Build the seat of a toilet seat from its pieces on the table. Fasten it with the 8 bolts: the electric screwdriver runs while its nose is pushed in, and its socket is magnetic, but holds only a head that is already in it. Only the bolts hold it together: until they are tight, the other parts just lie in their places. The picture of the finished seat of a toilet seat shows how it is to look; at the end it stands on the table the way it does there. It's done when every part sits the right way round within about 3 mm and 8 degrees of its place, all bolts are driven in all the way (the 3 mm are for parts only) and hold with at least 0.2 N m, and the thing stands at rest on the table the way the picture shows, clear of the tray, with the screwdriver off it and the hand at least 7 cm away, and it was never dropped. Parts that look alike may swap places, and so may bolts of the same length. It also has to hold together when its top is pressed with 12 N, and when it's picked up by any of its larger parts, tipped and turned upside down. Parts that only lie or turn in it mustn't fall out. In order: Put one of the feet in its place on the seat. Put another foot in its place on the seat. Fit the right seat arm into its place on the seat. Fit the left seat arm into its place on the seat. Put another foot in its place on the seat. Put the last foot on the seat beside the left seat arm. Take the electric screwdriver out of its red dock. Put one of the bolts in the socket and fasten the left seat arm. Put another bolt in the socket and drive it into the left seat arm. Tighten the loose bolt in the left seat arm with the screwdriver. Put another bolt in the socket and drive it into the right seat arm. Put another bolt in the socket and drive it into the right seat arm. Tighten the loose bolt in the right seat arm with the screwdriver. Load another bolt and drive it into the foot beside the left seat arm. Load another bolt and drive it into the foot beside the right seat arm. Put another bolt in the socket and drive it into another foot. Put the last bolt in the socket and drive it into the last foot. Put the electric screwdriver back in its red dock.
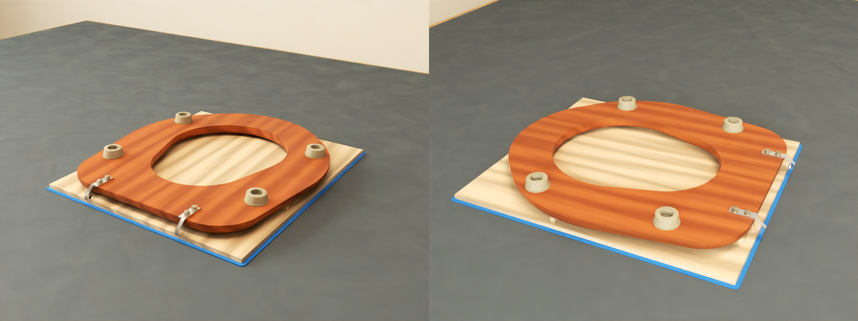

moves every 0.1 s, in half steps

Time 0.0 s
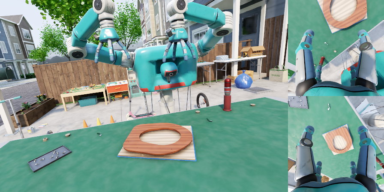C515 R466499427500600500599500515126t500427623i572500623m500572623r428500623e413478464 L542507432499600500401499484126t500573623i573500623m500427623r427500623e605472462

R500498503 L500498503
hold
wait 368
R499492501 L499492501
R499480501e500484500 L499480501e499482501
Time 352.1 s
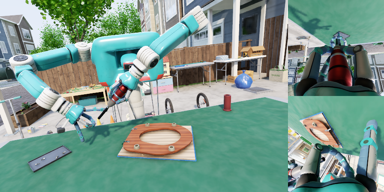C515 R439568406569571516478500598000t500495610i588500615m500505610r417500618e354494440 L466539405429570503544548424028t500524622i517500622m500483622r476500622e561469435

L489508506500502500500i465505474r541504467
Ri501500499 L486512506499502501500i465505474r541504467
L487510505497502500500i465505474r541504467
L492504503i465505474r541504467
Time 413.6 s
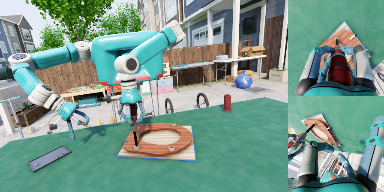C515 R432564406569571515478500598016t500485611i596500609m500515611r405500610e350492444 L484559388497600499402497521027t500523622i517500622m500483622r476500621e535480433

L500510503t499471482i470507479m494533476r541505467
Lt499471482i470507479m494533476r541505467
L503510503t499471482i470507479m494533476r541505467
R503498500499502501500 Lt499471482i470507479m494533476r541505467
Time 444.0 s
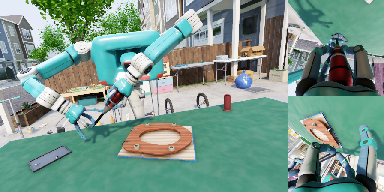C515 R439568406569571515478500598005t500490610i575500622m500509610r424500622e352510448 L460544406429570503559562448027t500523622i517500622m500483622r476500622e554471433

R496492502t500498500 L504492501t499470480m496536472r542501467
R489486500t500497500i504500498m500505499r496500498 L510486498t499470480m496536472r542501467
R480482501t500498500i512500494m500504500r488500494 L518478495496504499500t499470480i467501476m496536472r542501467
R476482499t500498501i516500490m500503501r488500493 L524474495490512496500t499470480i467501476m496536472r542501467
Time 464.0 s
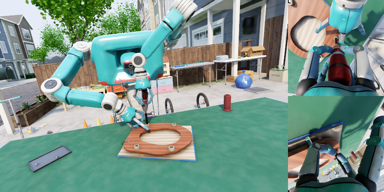C515 R488587440563573527567432529007t500492608i596500608m500513611r404500609e386527436 L496557438499600501405499531029t500524622i519500621m500482621r478500622e549455436

Rt500487507
Rt500486508
Rt500485508
Rt500484508
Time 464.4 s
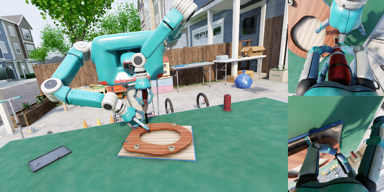C515 R488587440563573528567431529008t500492609i596500608m500513611r404500609e386527436 L496557438499600501405499531029t500524622i519500621m500482621r478500622e549455436

Rt500484508
Rt500483508
Rt500482508
L499476501
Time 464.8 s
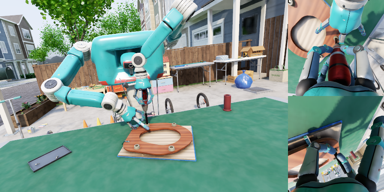C515 R489586440563573528566431529010t500490609i596500608m500513611r404500609e386527436 L496557438499600501405499531029t500524622i519500621m500482621r478500622e549455436

Rt500482508
R497516503t500482508
Rt500481509
hold
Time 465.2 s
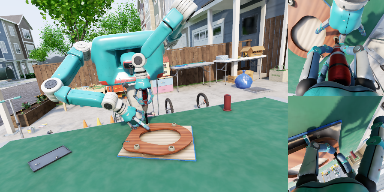C515 R489586440563573528566431529011t500489610i596500608m500513611r404500609e386527436 L496557438499600501405499531029t500524622i519500621m500482621r478500622e549455436

hold
Rt500481508
Lt500473483i468500475r537500472
L499484501m500532474
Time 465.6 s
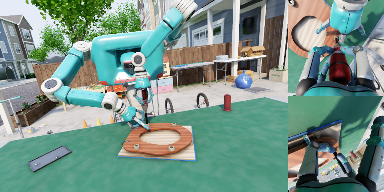C515 R489586440563573528566431529012t500487611i596500608m500513611r404500609e386527436 L496557438499600500405499531025t500522621i517500620m500484620r478500622e549455436

hold
hold
hold
L497484500
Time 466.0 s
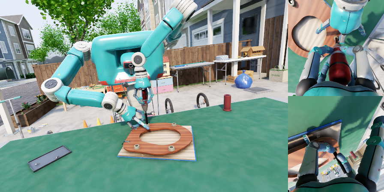C515 R489586440563573527566431530012t500487611i596500608m500513611r404500609e386527436 L496557438499600500405499531025t500522621i517500620m500484621r478500622e549455436

Rt500483507
hold
Rt500484507
Li468500474r538500471
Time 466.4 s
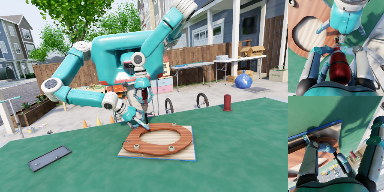C515 R489586440563573527566431530012t500487611i596500608m500513611r404500609e386527436 L496556438499600500405499531024t500522621i516500621m500484621r478500622e549455436

Rt500484506
Rt500485506
L499488501
L500492500
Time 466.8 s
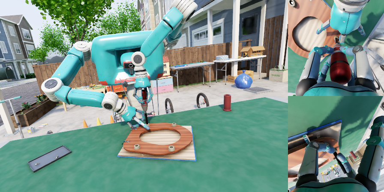C515 R489586440563573527566431530012t500487610i596500608m500513611r404500609e386527436 L495556438499600500405499531024t500521621i516500620m500484621r478500622e549454436

R494512503 L501496501
R494504503t500486506 L501498501
R494490503
R494478503
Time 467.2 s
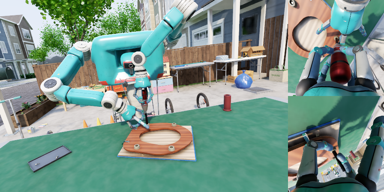C515 R488584440563573528566431530021t500479614i596500608m500513611r404500609e385526436 L496556437499600500405499531024t500521621i516500620m500484621r477500623e550454436

R499478501t500495503 Lt500473483i468500474m500533473r540500469
R500486500t500503500
Rt500511496 L500500503
Rt500511496
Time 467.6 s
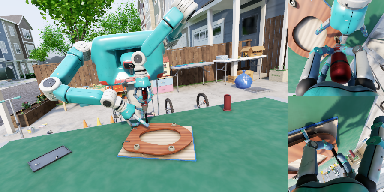C515 R488582440563572528566431529018t500482614i596500608m500513611r404500609e385526436 L496556437499600501405499531024t500521621i515500620m500484621r477500623e550454436

Rt500508496
hold
hold
Lt500475486i471500478m500530477r538500473
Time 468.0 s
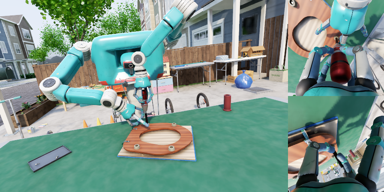C515 R488582440564572528566431529012t500487611i596500608m500513611r404500609e385526436 L496556437499600500405499531024t500521621i515500620m500484621r477500623e550454436

Lt500477488i473500481m500528480r536500477
Lt500479489i475500483m500526482r534500478
Lt500487494i486500492m500515491r523500488
Lt500500499i503500501m500498500r505500498
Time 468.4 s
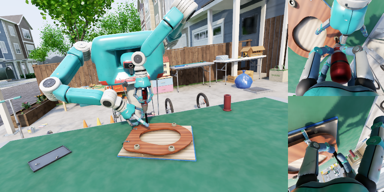C515 R488582440564572528566431529012t500487611i596500608m500513611r404500609e384526436 L495556437499600501405499531024t500522622i515500620m500484621r477500623e550454436

Lt500507502i512500503m500488503r495500501
Lt500507502i514500503m500486503r494500500
Lt500507502i513500503
Lt500503501i506500501m500495501
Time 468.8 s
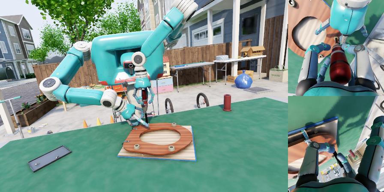C515 R488582440564572528566431529012t500487611i596500608m500513611r404500609e385526436 L496556437498600501405498531044t500529624i528500623m500472623r472500623e550455436

Lt500500499i501500500m500499500r499500500
Lt500499500
L500498503
L500500503
L500502503
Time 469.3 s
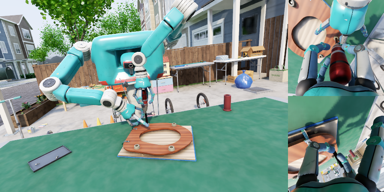C515 R488582440564572528566431529012t500487611i596500608m500513611r404500609e385526436 L496556438498600501405498531044t500529624i528500623m500471623r471500623e550455436

L500504503
L499504504
L499502504
hold
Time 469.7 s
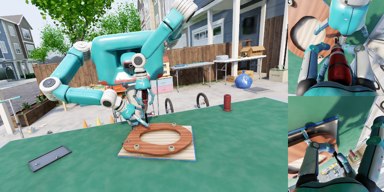C515 R488582440564572528566431529012t500487611i596500608m500513611r404500609e385526436 L496558438499600501405498531044t500528624i528500623m500471623r471500623e549456436

hold
Lt500496500i497500500m500503500r502500500
Lt500494500i495500500m500505500r505500500
Lt500494500i495500500m500505500
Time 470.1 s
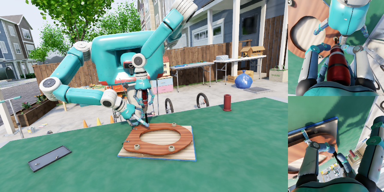C515 R488582440564572528566430529012t500487611i596500608m500513611r404500609e385526436 L495558438498600501405498531039t500526624i526500623m500473623r473500623e549456436

Lt500500499i495500500m500505500r505500500
Li495500500m500506500r505500500
Li495500500m500506500r502500500
Lt500489496i487500494m500513494r513500495
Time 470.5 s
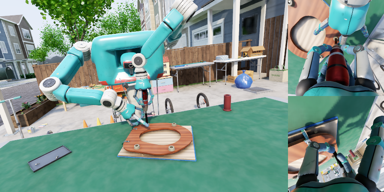C515 R488582440564572528566431529012t500487611i596500608m500513611r404500609e385526436 L496558438499600501405498531035t500526623i523500624m500478624r476500624e549456436

Lt500477490i471500483m500528483r529500484
L499496501t500469481i460500468m500539468r540500469
Lt500470481m500539468r540500469
hold
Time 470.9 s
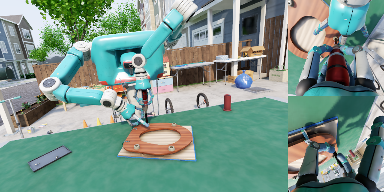C515 R488582440564572528566430529012t500487611i596500608m500513611r404500609e385526436 L495558438498600501405498531029t500522622i521500622m500480622r478500622e549456436

Lr539500470
hold
hold
hold
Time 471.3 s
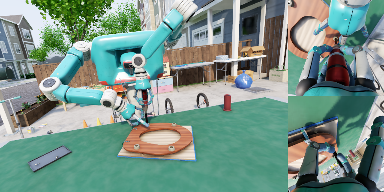C515 R488582440564572528566430529012t500487611i596500608m500513611r404500609e385526436 L495558438498600501405498531029t500522622i521500622m500480622r478500622e549456436

R500496503 L501492501
R500500503
R501508501 L500492503
R501514501 L500490503m500539469r539499470
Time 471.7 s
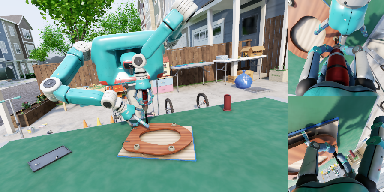C515 R489584440563572528566430529012t500487611i596500608m500513611r404500609e385526436 L496558438498600501405498531029t500522622i521500622m500480623r478500622e549456436

R500518503 Li461499470r539499470
R499520504e504506501 L499488501i461499470r539499470
R499516501 L499484501i461499470r539499470e497486503
R500516503t500496503 L499480501i461499470r539499470
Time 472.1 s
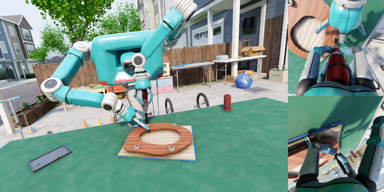C515 R488587440563572528566431529008t500492608i596500608m500513611r404500609e386527436 L496557438499600501405498531024t500520621i518500622m500482622r481500622e549455436

L499478501i464500471m500536470r536500471
Rt500493505 L500476503
Rt500491506 L501474501
Rt500490506
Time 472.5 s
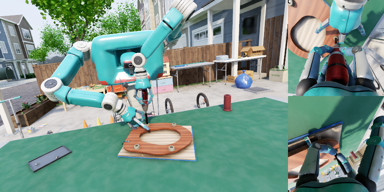C515 R488587440563573527567431529007t500492608i596500608m500513611r404500609e386526436 L496557438499600501405499531024t500520621i518500622m500482622r481500622e549455436

Rt500489506
Rt500488507
Rt500487507 L500474503
Rt500487507
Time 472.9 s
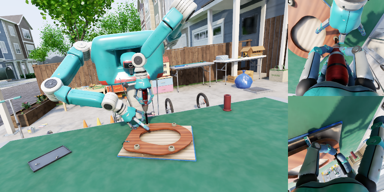C515 R489587440563573527567431529008t500492609i596500608m500513611r404500609e386526436 L496557438499600501405499531024t500520621i518500622m500482622r481500622e549455436

Rt500486507
Rt500485508
Rt500484508
Rt500484508 L499476501
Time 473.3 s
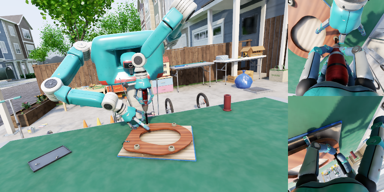C515 R489586440563573528566431529009t500490609i596500608m500513611r404500609e386526436 L496557438499600501405499531024t500520621i518500622m500482622r481500622e549455436

Rt500483508
R497516503t500483508 L497478500
Rt500483508
Rt500483508
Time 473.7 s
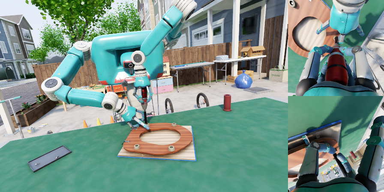C515 R489586440563573527566431530010t500489610i596500608m500513611r404500609e386526436 L495555438499600500405499531024t500519621i518500622m500482622r481500622e549453436

hold
Rt500482508
hold
R496516502t500482508
R496512502t500481508 L501488499
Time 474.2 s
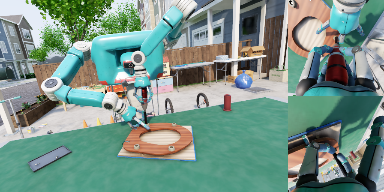C515 R489586440563573527566431530011t500488610i596500608m500513611r404500609e386526436 L495555438499600501405498531024t500519621i518500622m500482622r481500622e549453436

R494504500 L501480499
R487488499t500482508 L500472500
R479472496 L499466501
R473462499t500490504 L497468500
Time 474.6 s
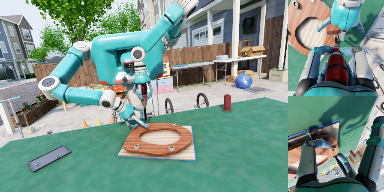C515 R486582440563572528566431529028t500472618i596500608m500513611r404500609e384524435 L495550438498600501405498531024t500519621i518500622m500482622r481500622e551450437

R473456499t500504499 L499474501
R477466498t500514495 L501484501
R486480500t500515494
R493490502t500510495
